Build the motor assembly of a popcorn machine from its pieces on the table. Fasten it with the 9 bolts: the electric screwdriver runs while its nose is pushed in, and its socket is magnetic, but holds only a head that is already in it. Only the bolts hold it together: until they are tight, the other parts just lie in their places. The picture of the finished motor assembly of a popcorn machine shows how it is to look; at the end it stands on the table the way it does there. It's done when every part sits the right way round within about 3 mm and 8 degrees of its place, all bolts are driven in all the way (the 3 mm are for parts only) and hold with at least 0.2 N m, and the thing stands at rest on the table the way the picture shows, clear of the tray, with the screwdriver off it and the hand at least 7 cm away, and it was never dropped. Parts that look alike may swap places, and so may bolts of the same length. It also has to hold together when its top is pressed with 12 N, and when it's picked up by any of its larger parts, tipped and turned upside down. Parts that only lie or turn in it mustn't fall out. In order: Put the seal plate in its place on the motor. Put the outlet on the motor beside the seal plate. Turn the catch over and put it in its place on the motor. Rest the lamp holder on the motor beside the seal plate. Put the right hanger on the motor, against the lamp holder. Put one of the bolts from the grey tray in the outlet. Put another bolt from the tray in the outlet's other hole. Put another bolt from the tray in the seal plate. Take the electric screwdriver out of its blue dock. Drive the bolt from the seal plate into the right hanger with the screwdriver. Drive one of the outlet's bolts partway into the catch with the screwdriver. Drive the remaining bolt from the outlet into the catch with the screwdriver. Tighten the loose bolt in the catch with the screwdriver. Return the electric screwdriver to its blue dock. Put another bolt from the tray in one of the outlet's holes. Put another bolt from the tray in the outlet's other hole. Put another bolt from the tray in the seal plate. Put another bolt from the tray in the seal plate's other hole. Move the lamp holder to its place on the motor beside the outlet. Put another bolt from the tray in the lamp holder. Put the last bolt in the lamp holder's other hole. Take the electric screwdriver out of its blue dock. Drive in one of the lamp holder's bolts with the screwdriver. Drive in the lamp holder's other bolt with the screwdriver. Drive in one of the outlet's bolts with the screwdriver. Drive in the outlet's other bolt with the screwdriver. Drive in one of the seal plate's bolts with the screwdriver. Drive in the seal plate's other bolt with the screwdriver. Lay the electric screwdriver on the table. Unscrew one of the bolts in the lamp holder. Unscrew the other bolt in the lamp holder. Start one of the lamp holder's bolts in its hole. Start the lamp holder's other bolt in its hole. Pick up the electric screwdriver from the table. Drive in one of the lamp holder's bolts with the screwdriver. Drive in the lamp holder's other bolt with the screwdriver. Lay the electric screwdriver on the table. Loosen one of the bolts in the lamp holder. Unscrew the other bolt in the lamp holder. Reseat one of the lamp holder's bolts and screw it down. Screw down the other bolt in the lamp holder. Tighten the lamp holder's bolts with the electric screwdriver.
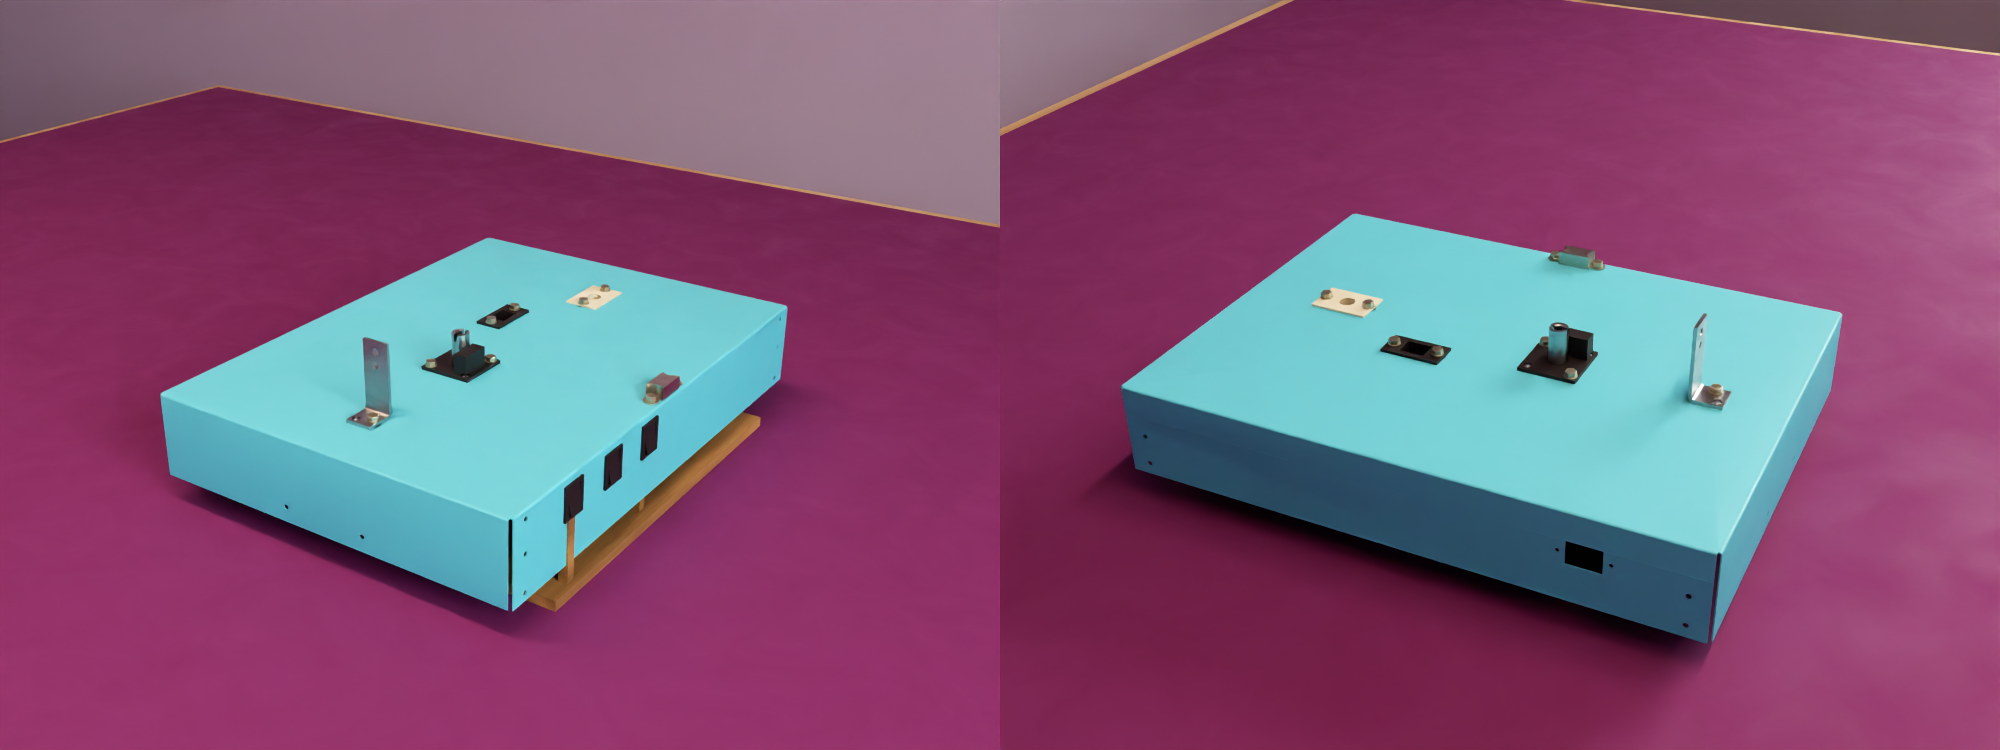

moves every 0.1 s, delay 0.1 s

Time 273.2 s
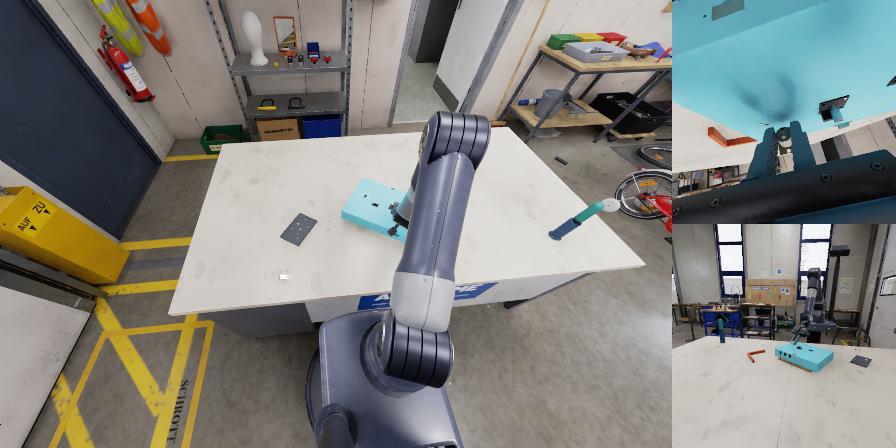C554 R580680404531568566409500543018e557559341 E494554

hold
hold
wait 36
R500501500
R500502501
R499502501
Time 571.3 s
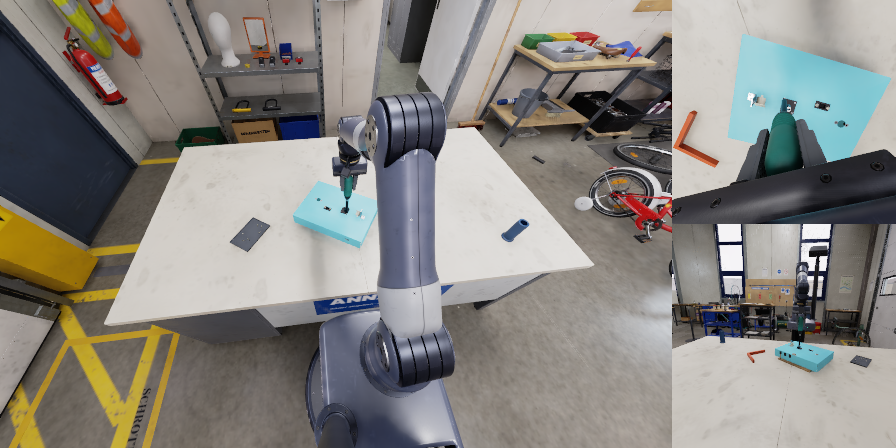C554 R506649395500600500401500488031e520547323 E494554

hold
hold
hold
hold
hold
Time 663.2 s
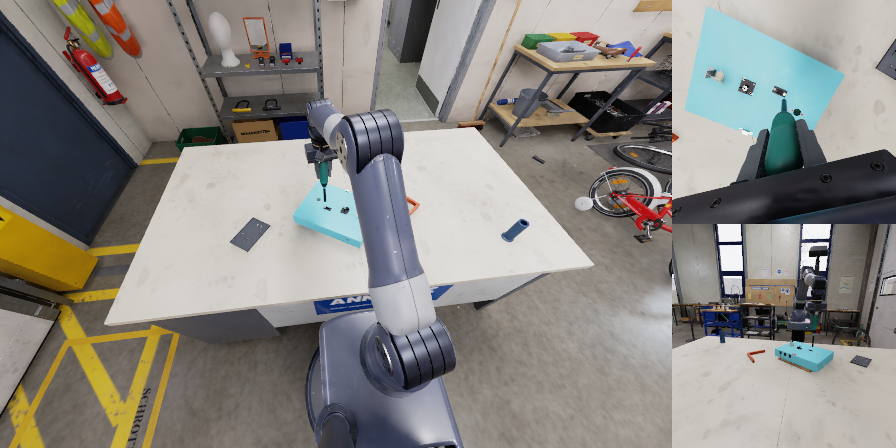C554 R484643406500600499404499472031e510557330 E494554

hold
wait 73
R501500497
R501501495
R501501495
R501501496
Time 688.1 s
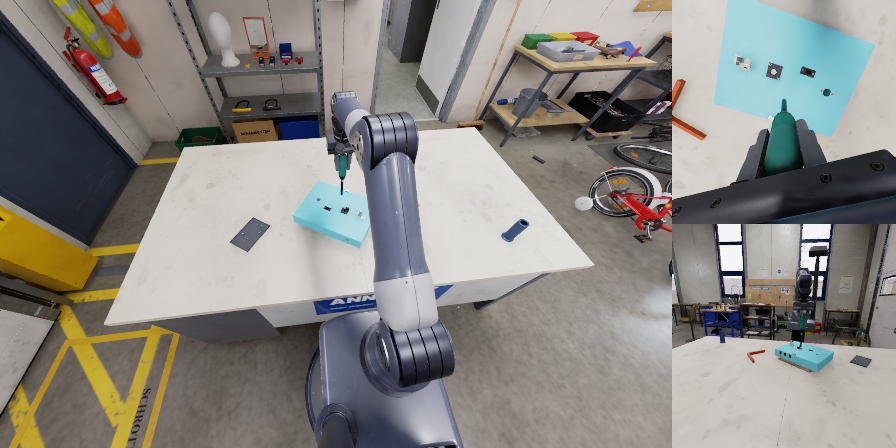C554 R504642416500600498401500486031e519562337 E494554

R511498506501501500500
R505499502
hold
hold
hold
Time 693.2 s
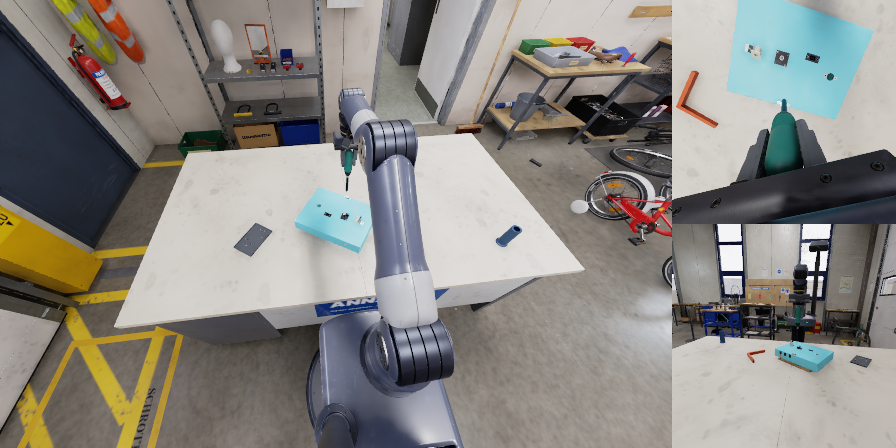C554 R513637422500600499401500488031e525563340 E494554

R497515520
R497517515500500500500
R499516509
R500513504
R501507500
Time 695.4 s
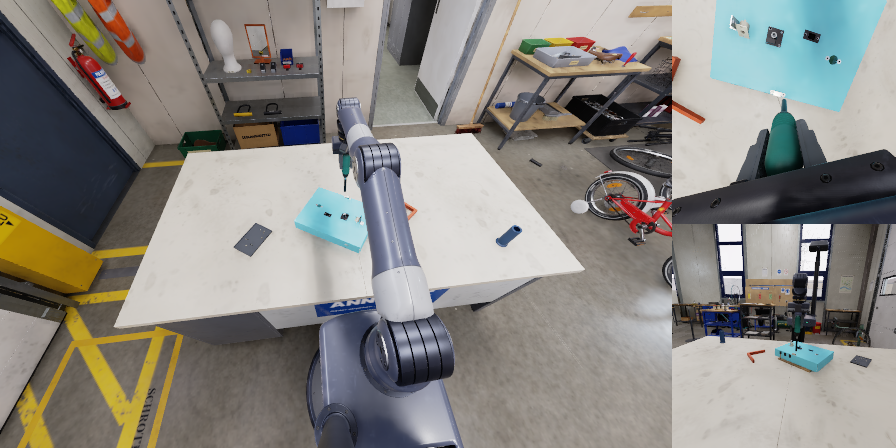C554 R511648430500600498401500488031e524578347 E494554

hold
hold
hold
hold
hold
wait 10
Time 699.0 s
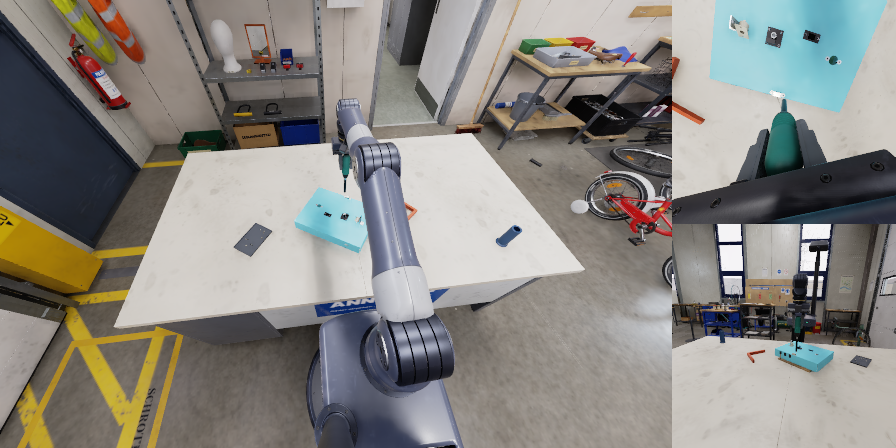C554 R511648429500600498401500489031e524577347 E494554

R501503496
R501503497
R501503498
R500504499
hold
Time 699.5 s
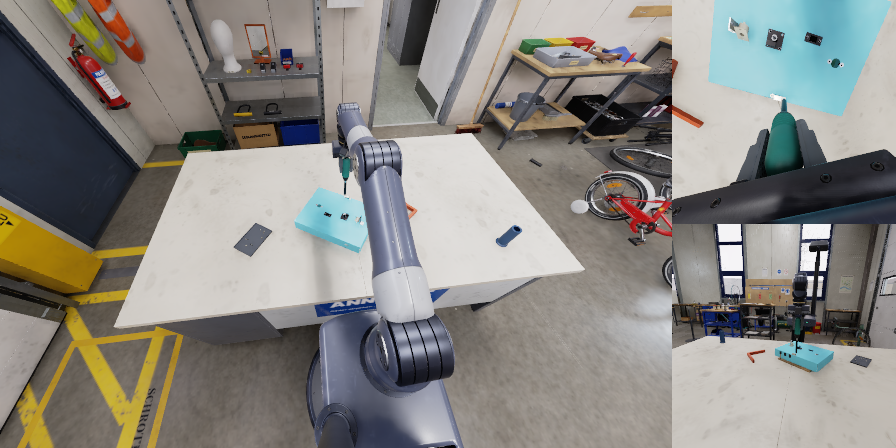C554 R511651428500600498401500489031e524576347 E494554

hold
hold
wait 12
R501499498
hold
R501499498
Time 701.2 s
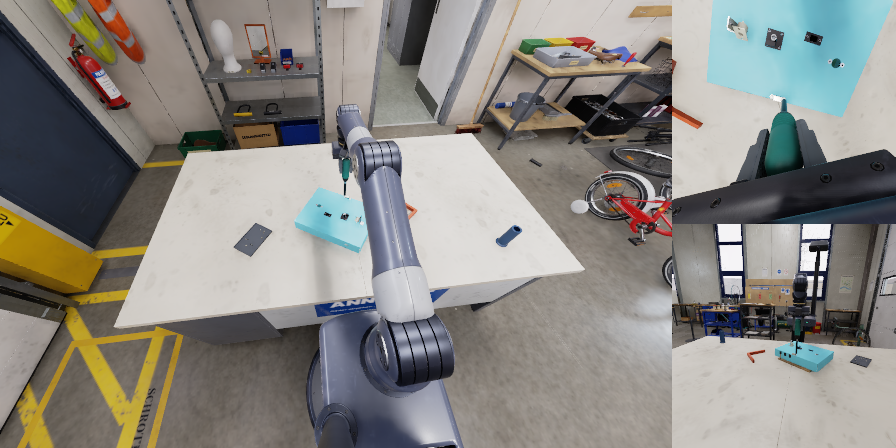C554 R511652428500600498401500489031e524576346 E494554

hold
R501499499
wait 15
R501499499
R502500499
hold
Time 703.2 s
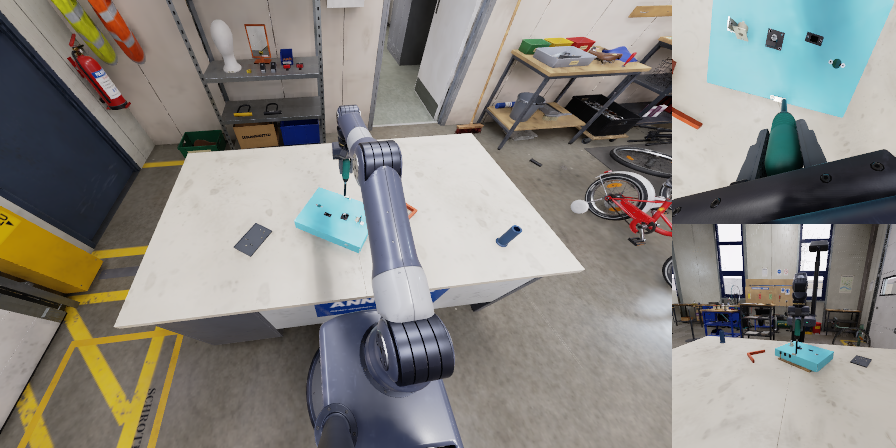C554 R511652428500600498401500488031e524576347 E494554

R501500499
R500500499
R500500499
hold
R501500499
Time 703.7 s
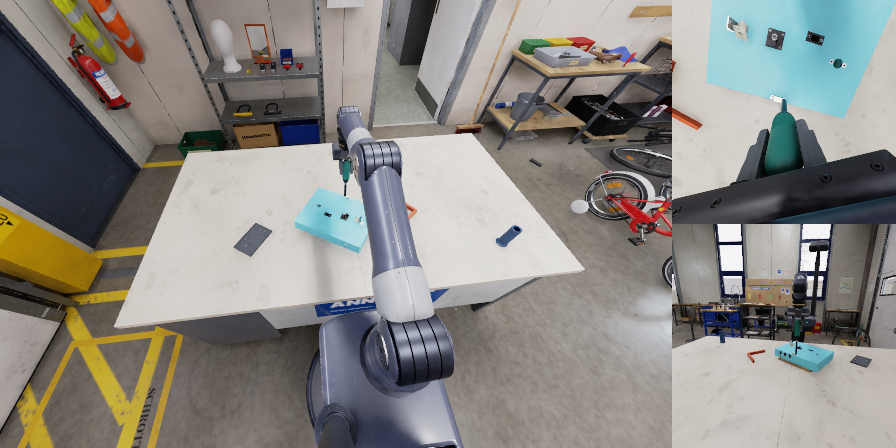C554 R512653428500600498401500489031e524576347 E494554

hold
R501500500
hold
hold
hold
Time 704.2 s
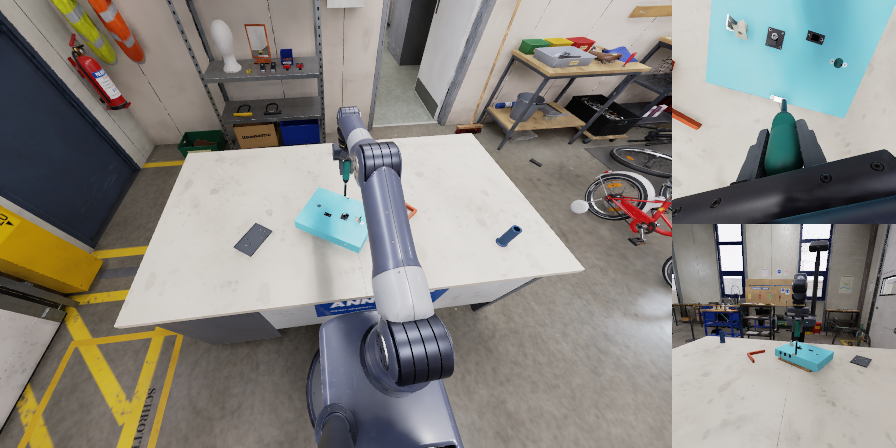C554 R512654428500600498401500489031e524577347 E494554

hold
hold
hold
hold
hold
hold
hold
hold
hold
hold
hold
hold
hold
hold
R500500499
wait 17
R500500499
hold
R499500498
hold
R500500499
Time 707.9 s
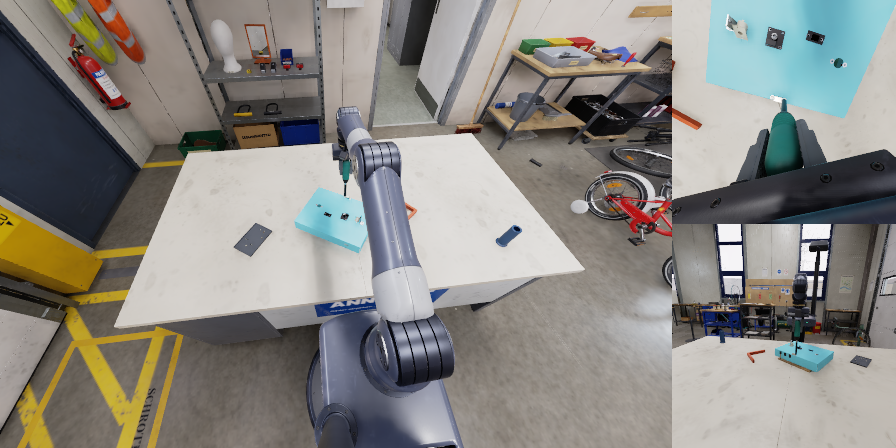C554 R511654428500600498401500489031e524577347 E494554

hold
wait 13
R500501499
R501502499
R501503499
hold
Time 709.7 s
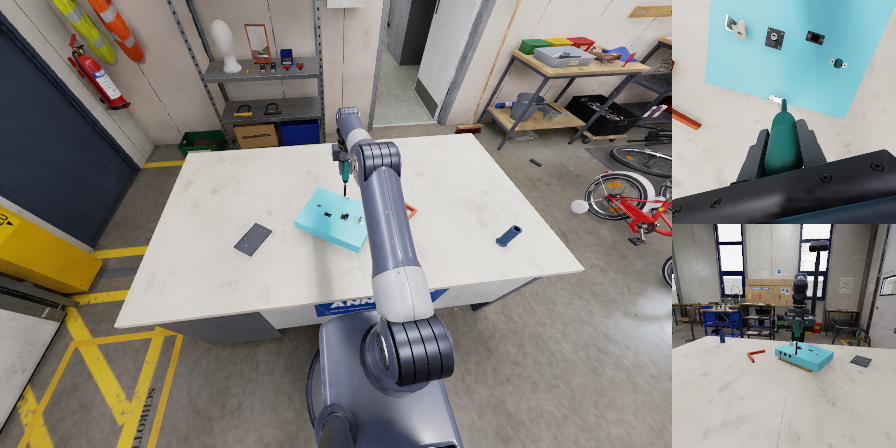C554 R511654428500600499401500488031e524577347 E494554

R500502499
R500503499
hold
hold
hold
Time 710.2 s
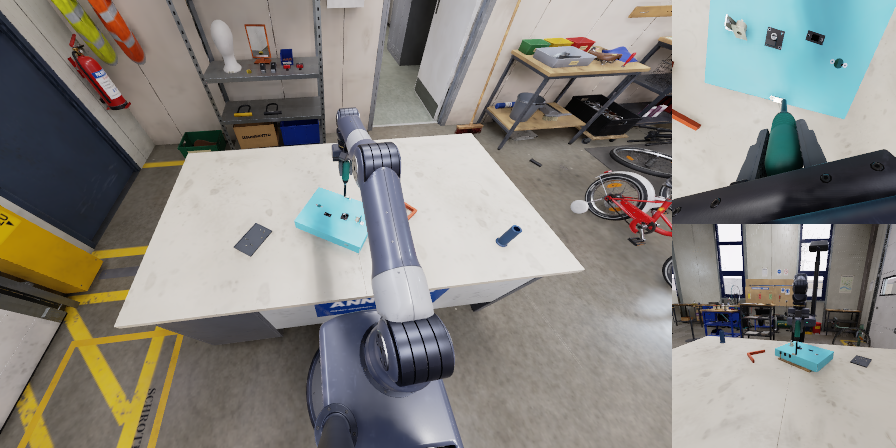C554 R511655428500600499401500489031e524577347 E494554

hold
R500503499
hold
hold
hold
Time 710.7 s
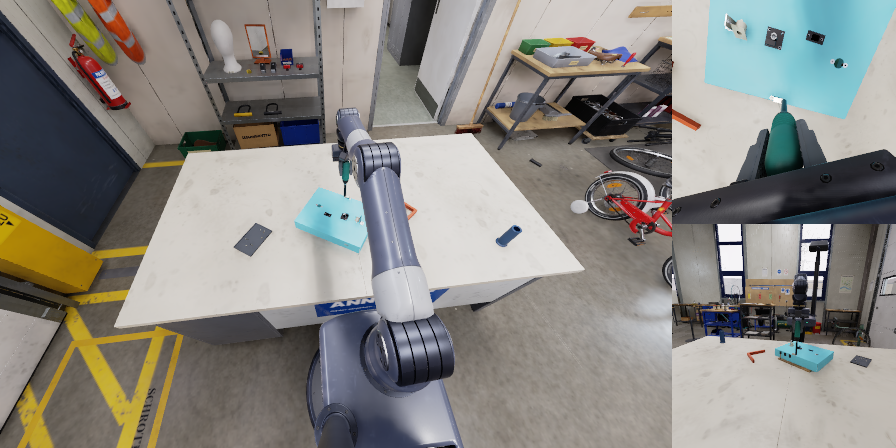C554 R511655428500600498401500489031e523578347 E494554

hold
R501503499
hold
hold
hold
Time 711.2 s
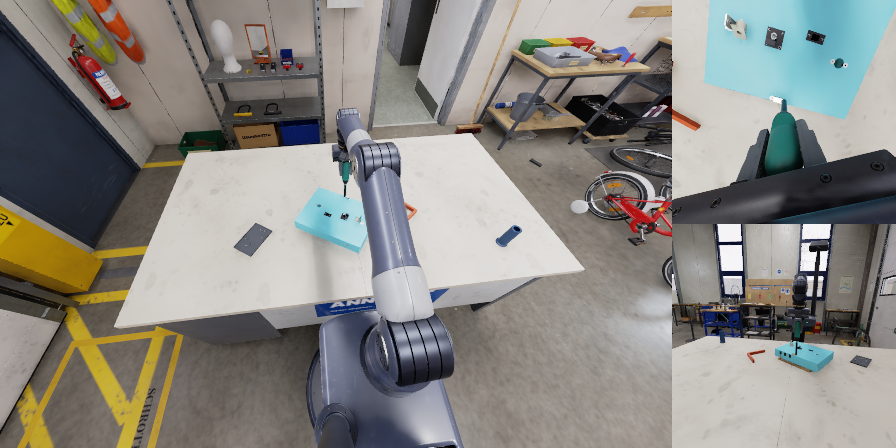C554 R511655428500600498401500488031e524578347 E494554

R500503499
hold
hold
hold
hold
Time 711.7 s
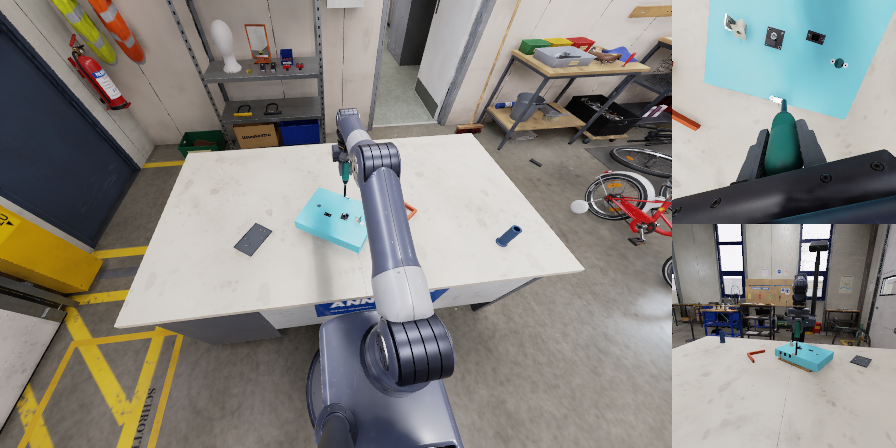C554 R511655428500600498401500488031e523578347 E494554

R500503499
hold
hold
R501503499
hold
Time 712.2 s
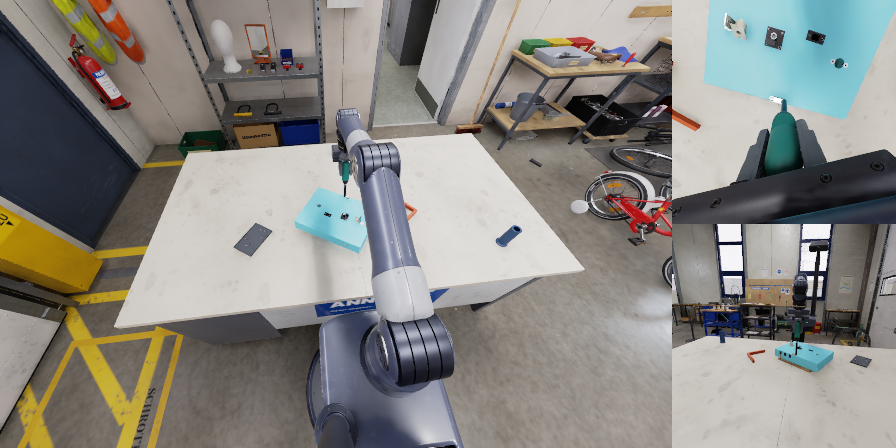C554 R511655428500600498401500488031e523578347 E494554

hold
R500503499
hold
hold
hold
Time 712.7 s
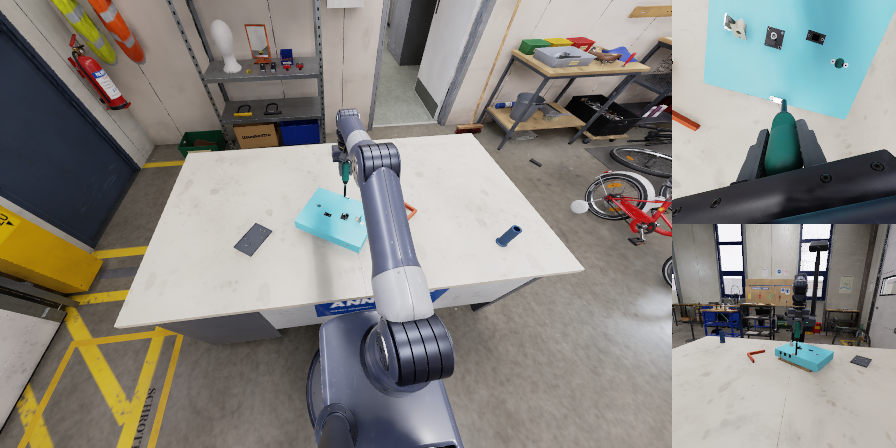C554 R511655428500600498401500488031e523578347 E494554

hold
hold
hold
R501503499
hold
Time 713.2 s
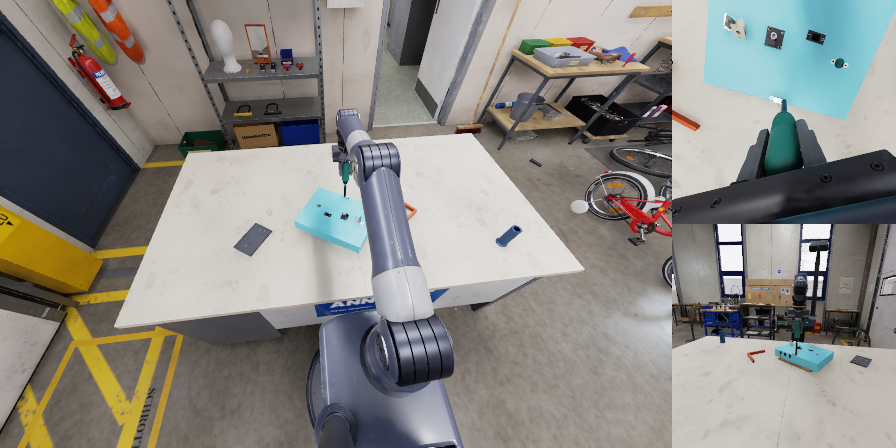C554 R511656428500600498401500488031e523578347 E494554

R500503499
hold
hold
hold
hold
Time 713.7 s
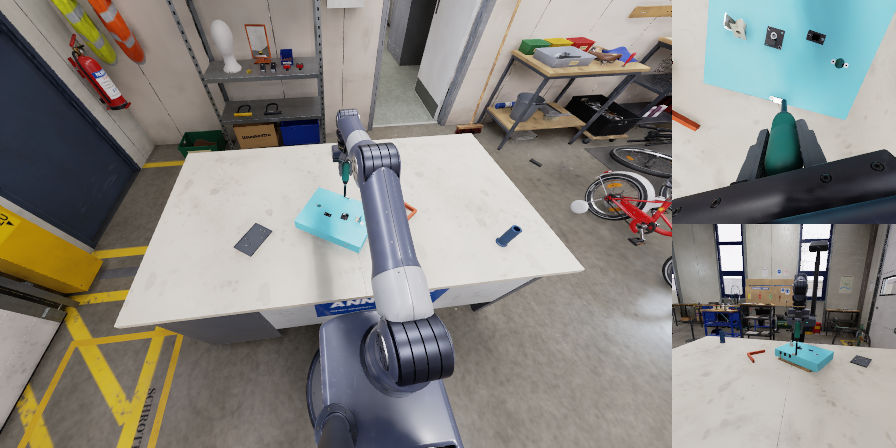C554 R511656428500600498401500488031e523578347 E494554

hold
hold
hold
hold
hold
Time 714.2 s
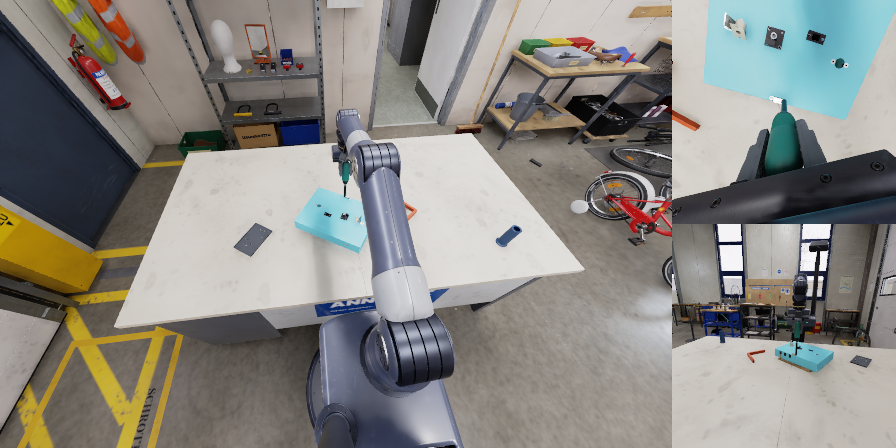C554 R511656428500600498401500488031e523578347 E494554

hold
hold
hold
hold
hold
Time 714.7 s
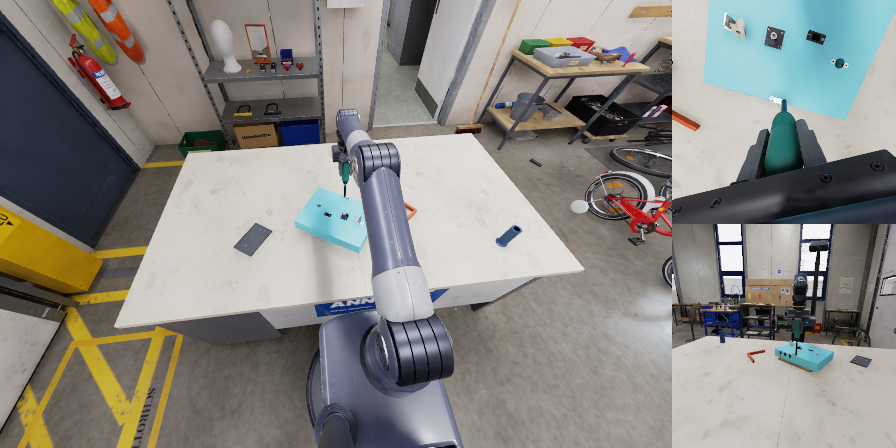C554 R511656428500600498401500488031e523578347 E494554

hold
hold
hold
hold
R500500499
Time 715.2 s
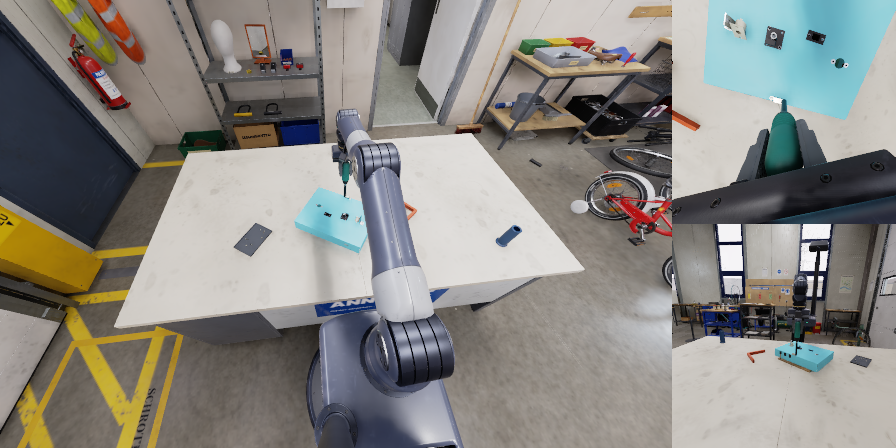C554 R511656428500600498401500488031e523578347 E494554

R500496498
R500491498
R500486499
R501479501
R503479506
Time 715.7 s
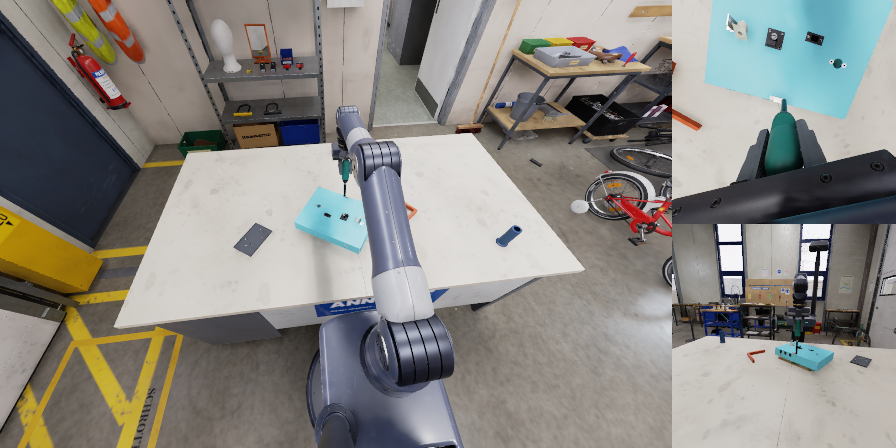C554 R511650428500600498401500488031e524576346 E494554

R502487504
R501496501
hold
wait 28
R501498499
R502493499
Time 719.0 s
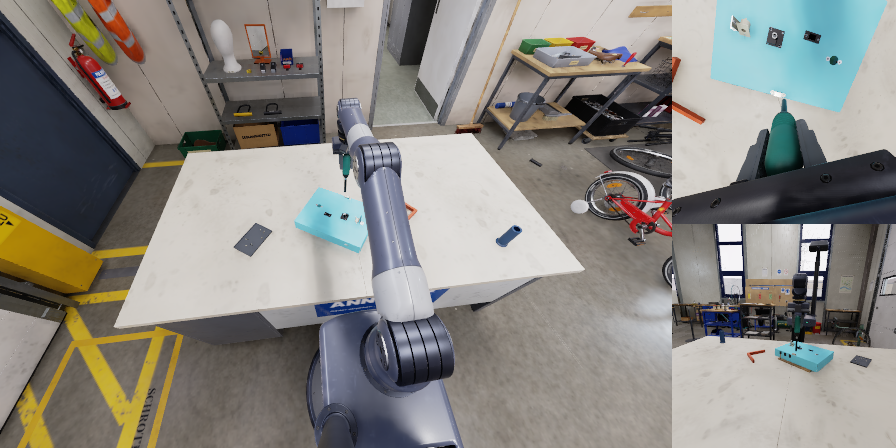C554 R512648430500600498401500488031e524578347 E494554

R503484500500501500500
R509486497500504500500
R516498491500509500500
R516506491500509500500
R510508494500505500500
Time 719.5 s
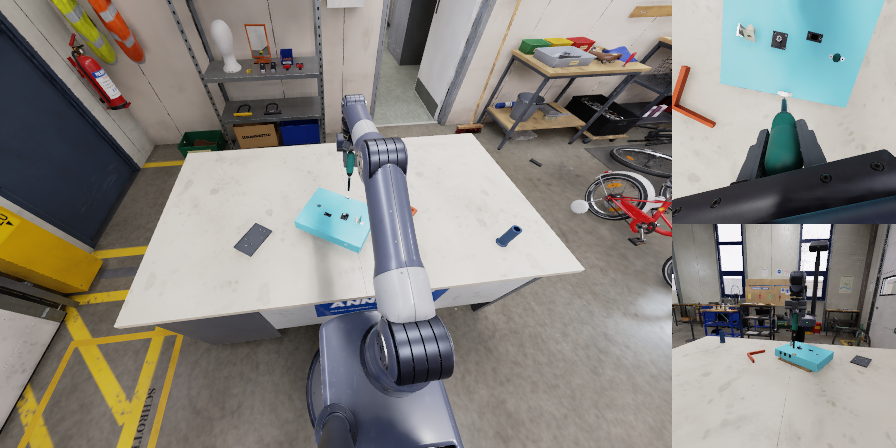C554 R517645427500600498400500499031e527572345 E494554

R504507497500502500500
hold
hold
hold
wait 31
R500500498
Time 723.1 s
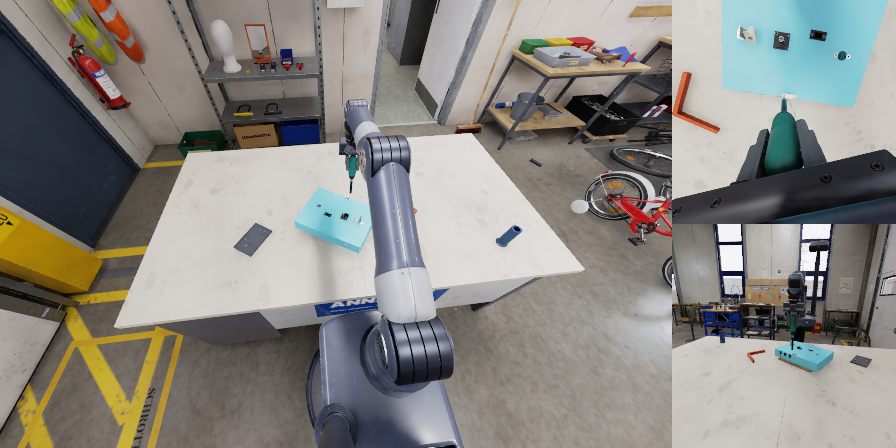C554 R518648427500600498400500500031e527572345 E494554

R500502497
R500503497
R501503497
R501503497
R501503497
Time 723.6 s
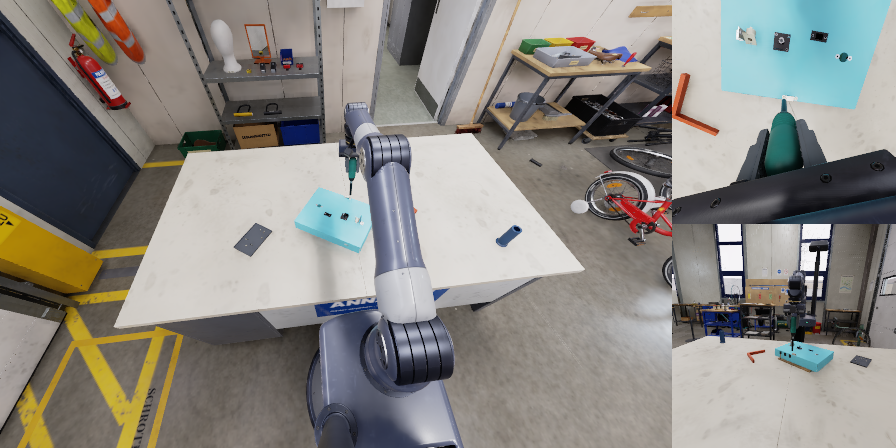C554 R518650426500600498400500500031e527571345 E494554

R501504497
R501504498
R500503499
R500501499
hold
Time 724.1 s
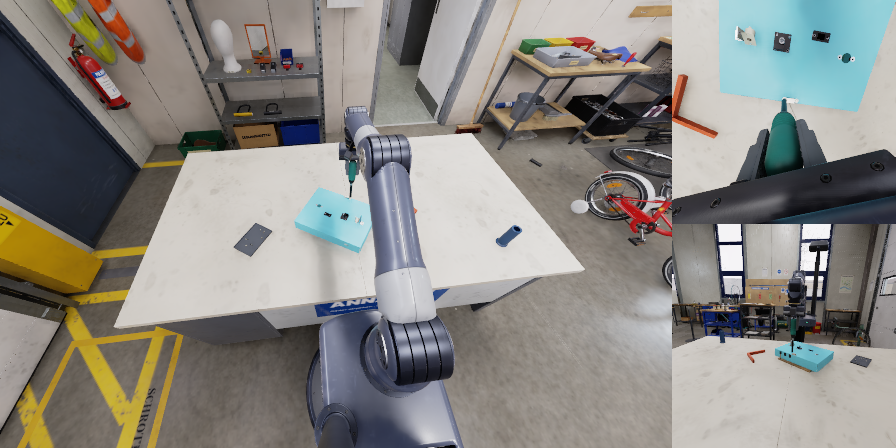C554 R518652426500600498400500500031e527572345 E494554

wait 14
R501499498
R500500497
R500501498
R500501499
R500501500
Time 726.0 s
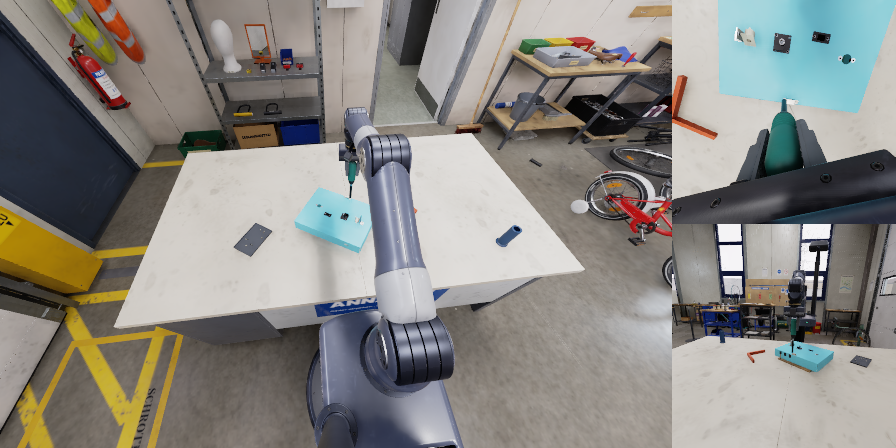C554 R517653425500600498400500500031e527571345 E494554

R500500499
R500500499
R501499499
hold
hold
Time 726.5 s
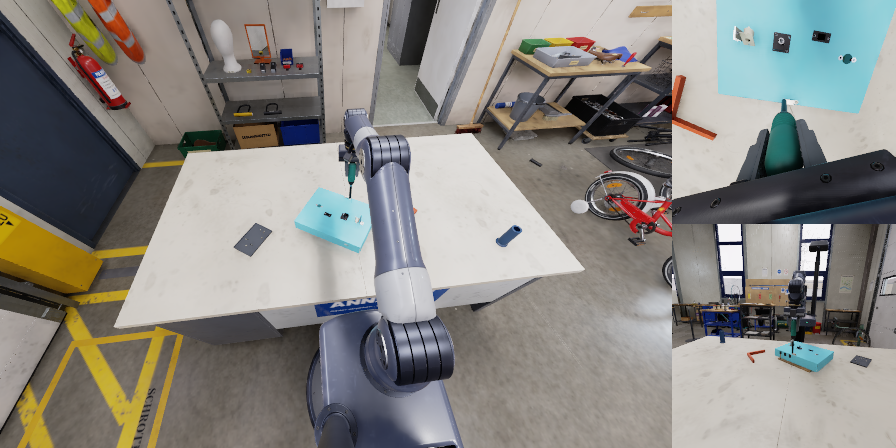C554 R517654425500600498400500500031e527572345 E494554

hold
hold
hold
hold
hold
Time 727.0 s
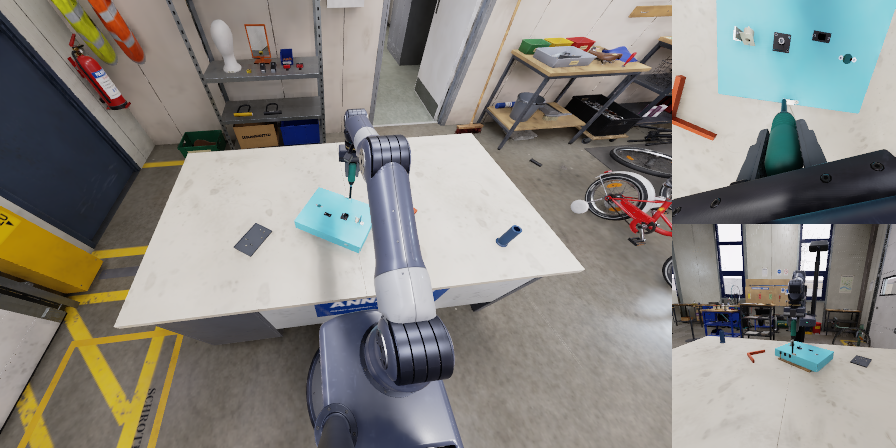C554 R517654425500600498400500500031e527572345 E494554

hold
hold
hold
hold
hold
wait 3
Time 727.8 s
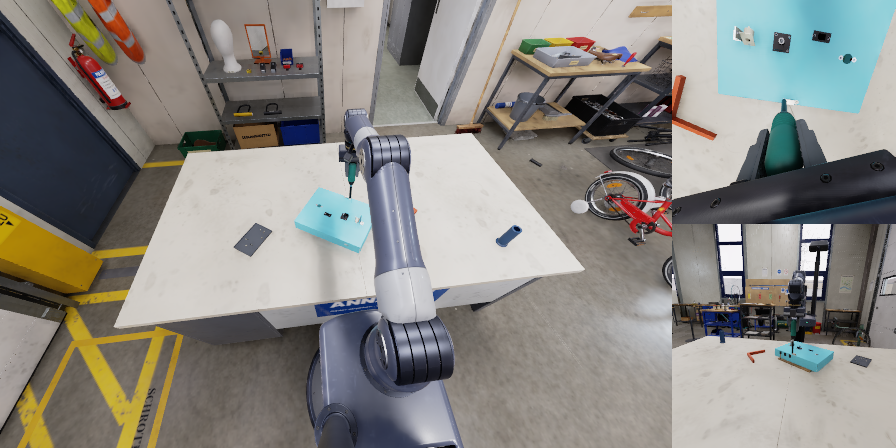C554 R517654425500600498400500500031e527572345 E494554

hold
R500500499
R500502499
R501503499
R501505499
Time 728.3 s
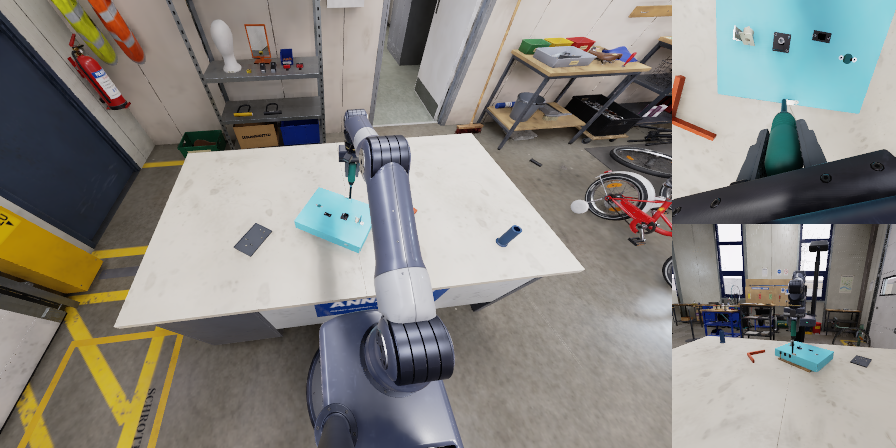C554 R517654425500600498400500500031e527572345 E494554

hold
hold
hold
hold
R501504499
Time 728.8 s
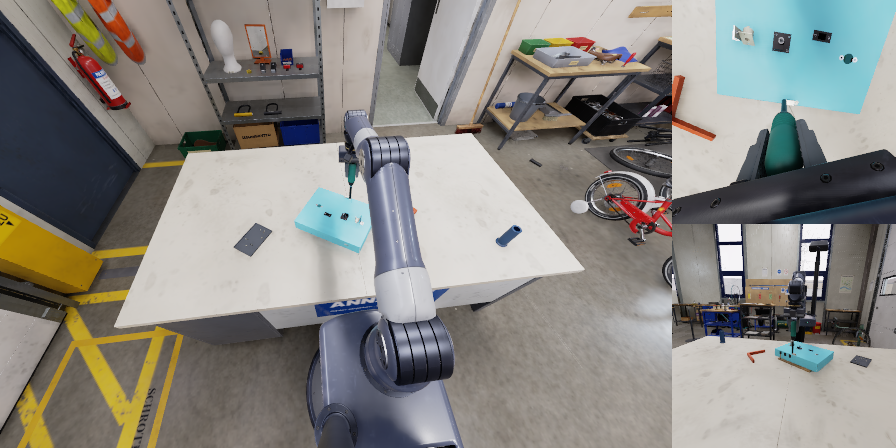C554 R517655426500600498400500500031e527573346 E494554

hold
hold
hold
hold
hold
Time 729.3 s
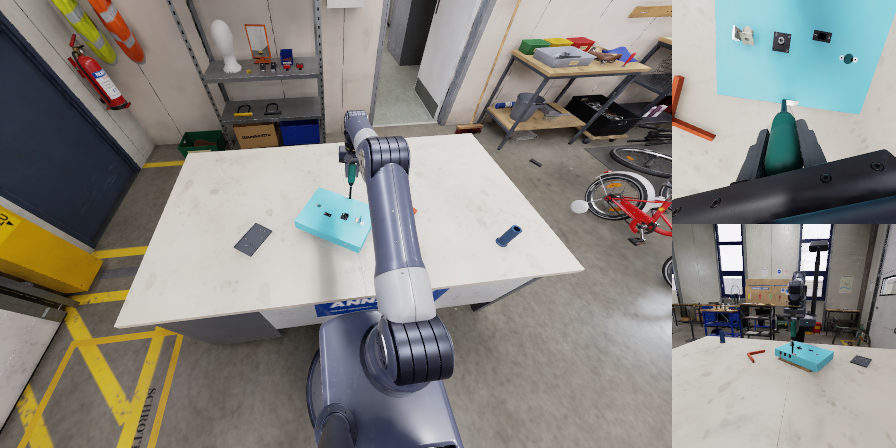C554 R517655426500600498400500500031e527573346 E494554

hold
R500504499
hold
hold
hold
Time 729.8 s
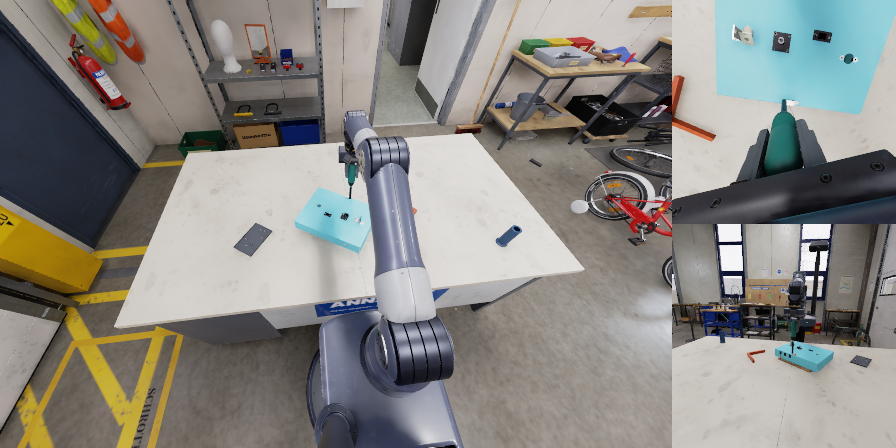C554 R517655426500600498400500500031e527573346 E494554

hold
R501504499
hold
hold
hold
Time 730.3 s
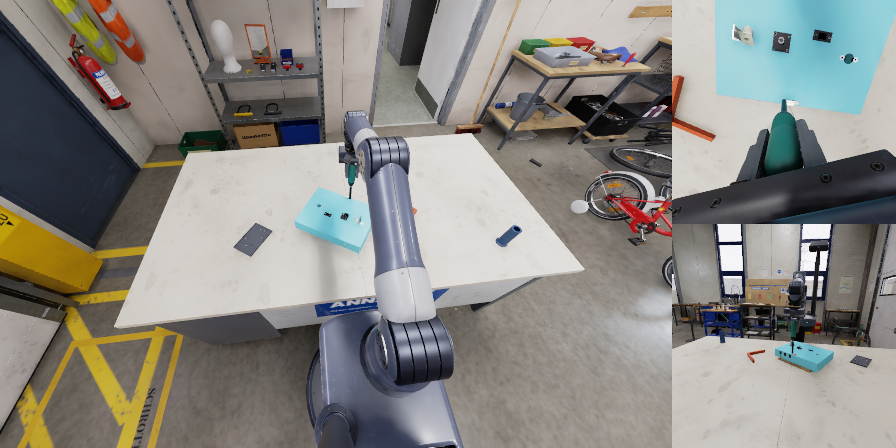C554 R517656426500600498400500500031e527573346 E494554

hold
hold
hold
R501504499
hold
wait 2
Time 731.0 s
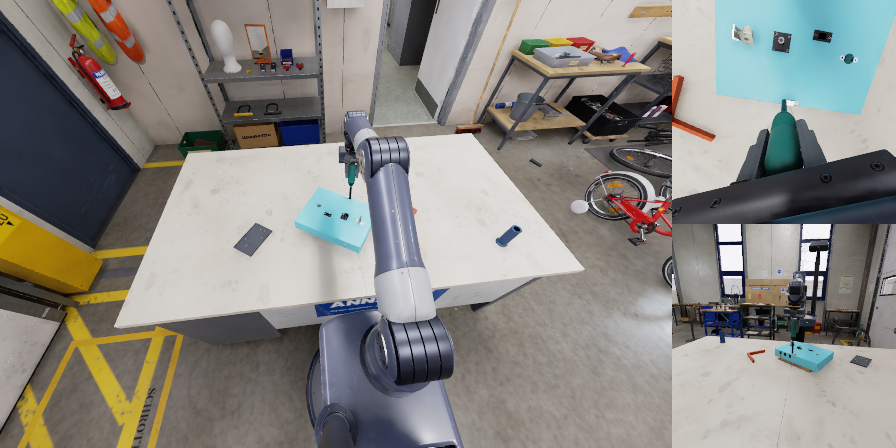C554 R517656426500600498400500500031e527573346 E494554

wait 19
R501502499
R501498499
R501492499
R501487498
R502481500
R502481503
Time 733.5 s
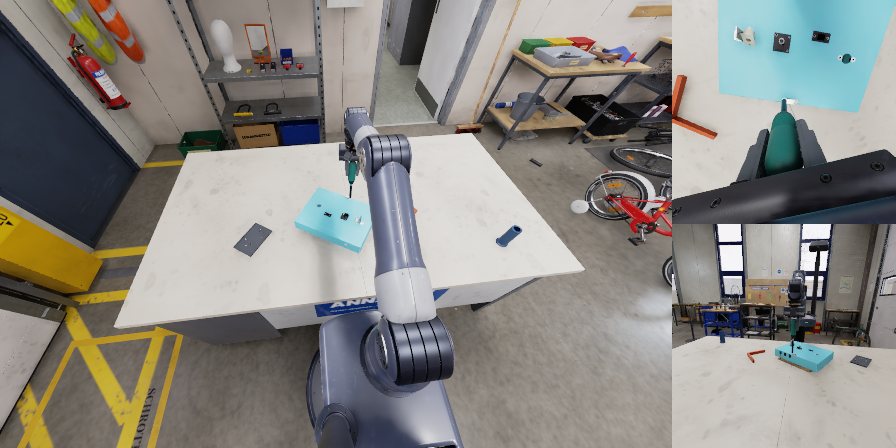C554 R518651425500600499400500500031e527571344 E494554

R501487504
hold
hold
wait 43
R502495499
R504486498
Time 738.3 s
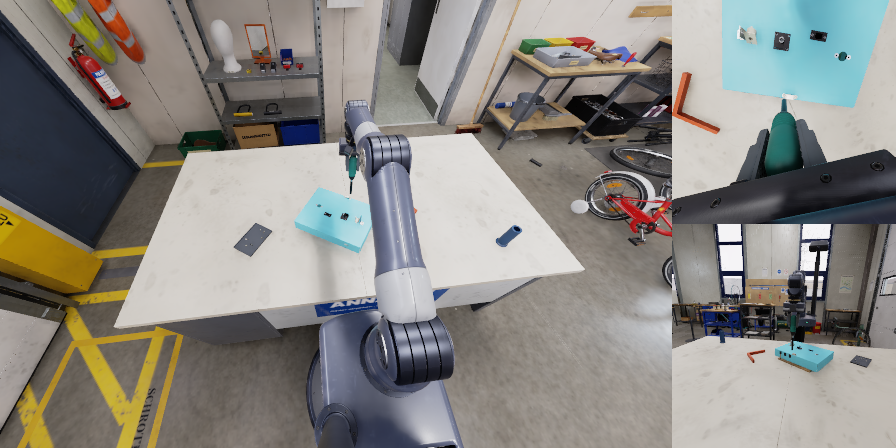C554 R518648427500600498400500500031e527572345 E494554

R512481495
R526483489
R539488484500499500500
R545491482
R548493481500499500500
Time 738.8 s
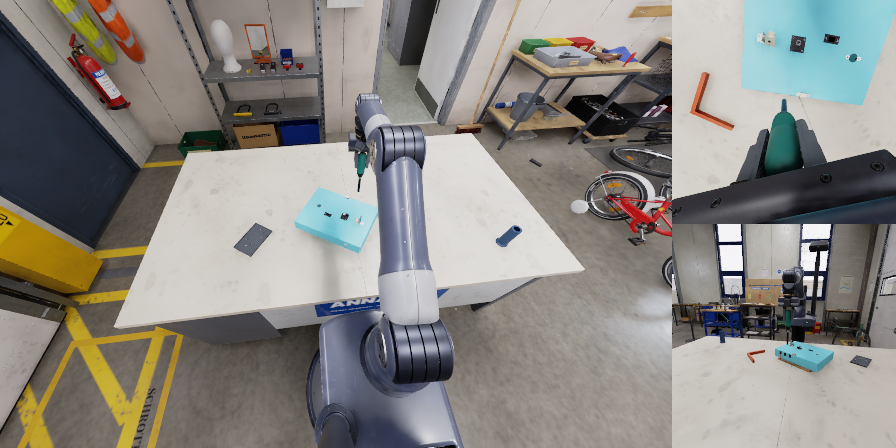C554 R528641423500600498400500500031e533563341 E494554

R548494480
R548494479500499500500
R548494480
R549494480500499499500
R549495479500498499500
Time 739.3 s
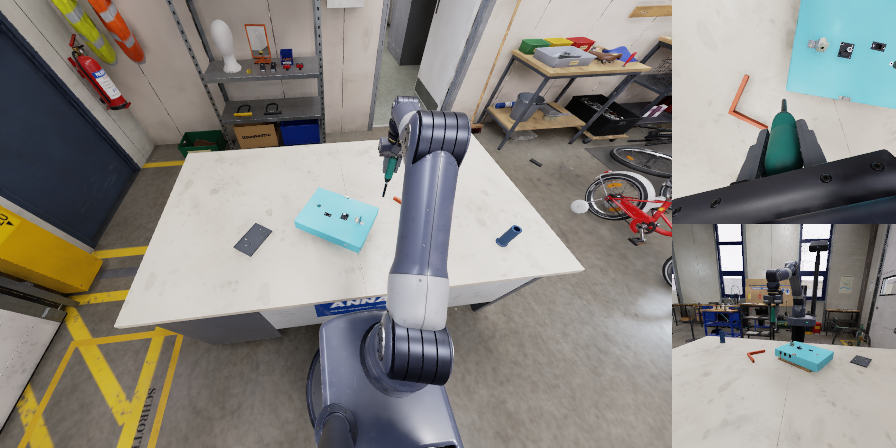C554 R557638411499600499400499498031e547551332 E494554

R548495478500498500500
R547496479
R546496480500499500500
R546495481
R547494481500498499500
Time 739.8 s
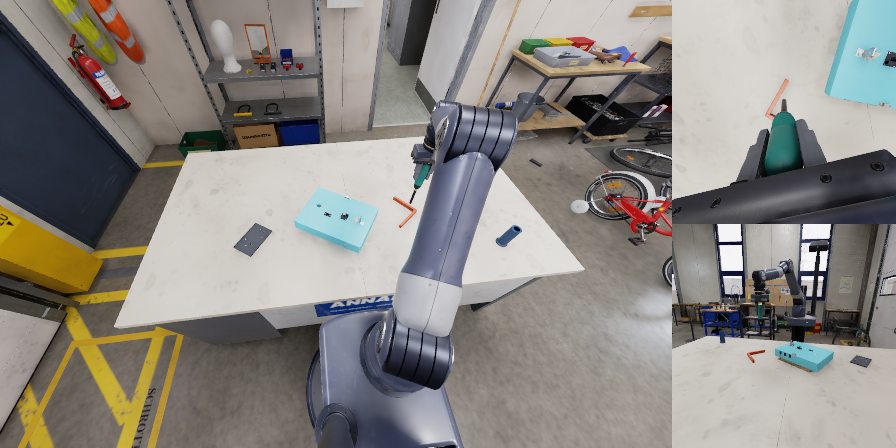C554 R581637402499600499400499495031e557548327 E494554

R548494481
R547494480500499500500
R548496479500499500500
R547497479
R546497479500499500500
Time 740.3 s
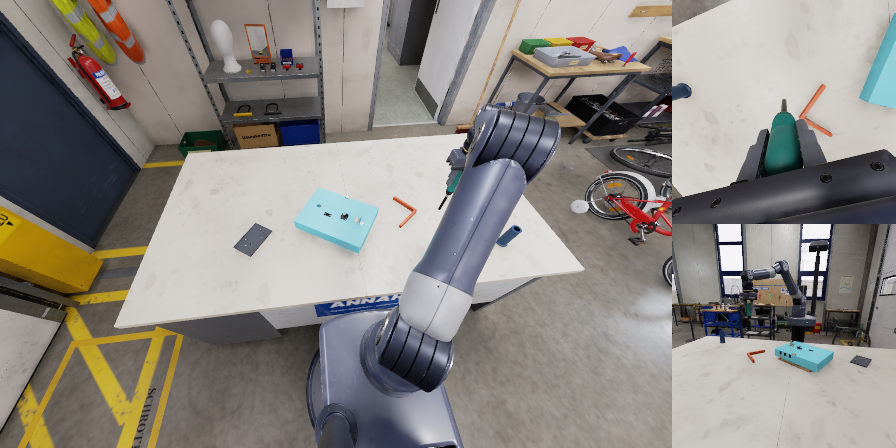C554 R610635390499600499400499492031e571549321 E494554

R546497478500498500500
R546497479
R543496482500499499500
R543497482
R540498483
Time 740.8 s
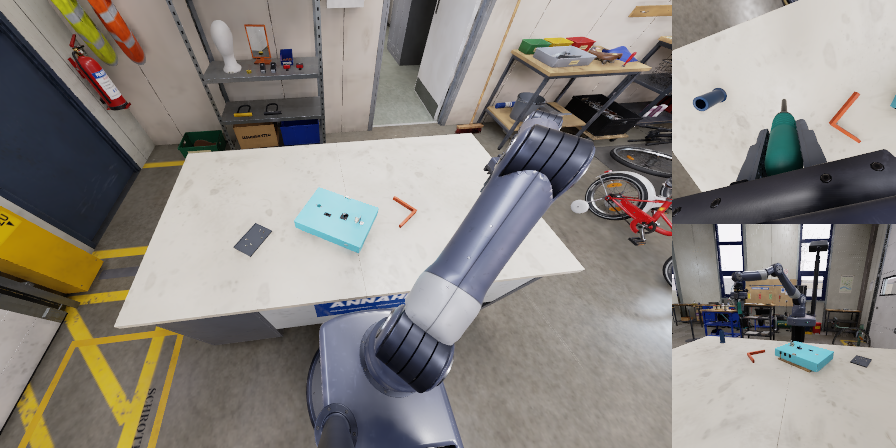C554 R633634381499600499400499490031e581553318 E494554

R534498486500499500500
R528497488
R521497490
R513497493
R505497497
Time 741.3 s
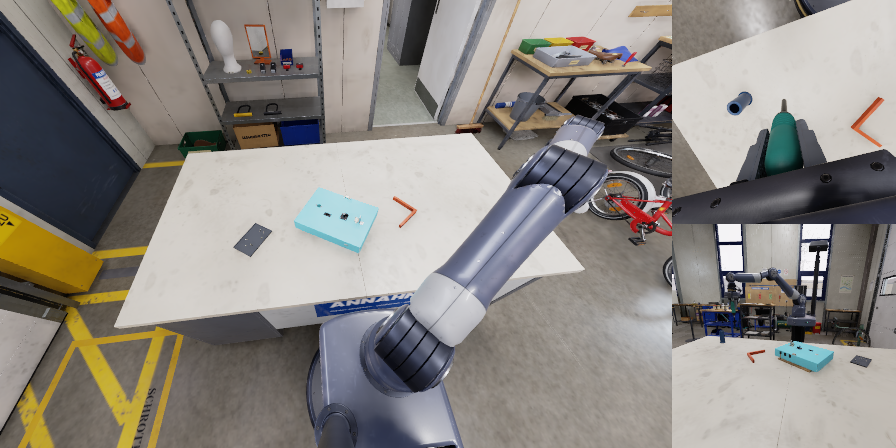C554 R652633373499600499401499489031e592561316 E494554

hold
hold
hold
hold
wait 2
B500497500
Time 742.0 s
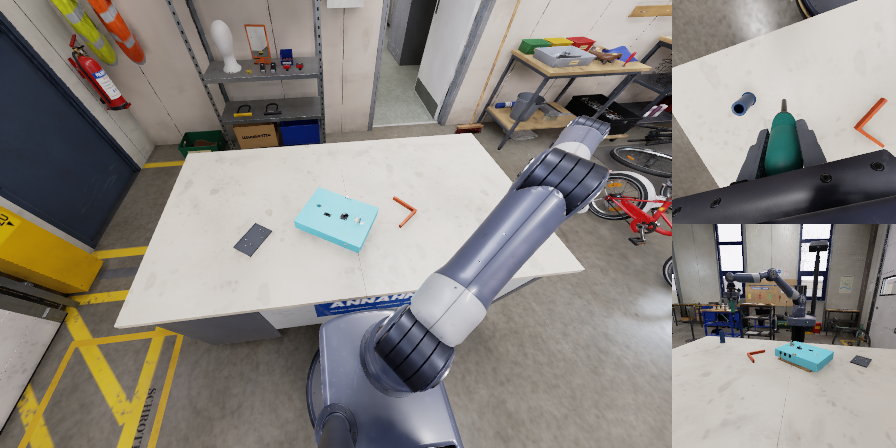C554 R652633373499600499401499489031e592561316 E494554

B500487500
B500471500
B500457501
B501450501
B501450501
